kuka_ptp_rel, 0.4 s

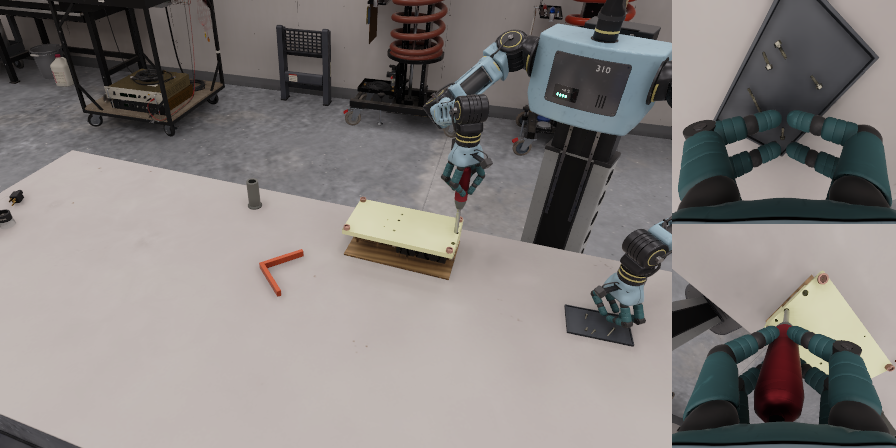R joints 55 22 -44 90 56 -115 71, 506 -128 232, -2 4 -100, 91 -42 -4, 7, tips 19 -12 128, 19 11 127, -19 11 128, -19 -11 128. L joints 49 52 -75 84 67 -68 91, 477 302 14, 2 -1 -100, -52 -85 0, 4, tips 19 10 109, 19 -10 109, -19 -10 109, -19 10 109. Torso joints 739. Base. Camera 1567 343 929, -62 -52 -59, -65 76 0

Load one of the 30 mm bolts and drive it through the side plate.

R: PTP_REL {A1 0.14, A2 -0.29, A3 -0.02, A4 0.11, A5 0.03, A6 -0.25, A7 0.35}
R: GRIP(0.0)
R: SET_index({index_x 0.0, index_y -0.1, index_z 1.0})
L: GRIP(3.8)
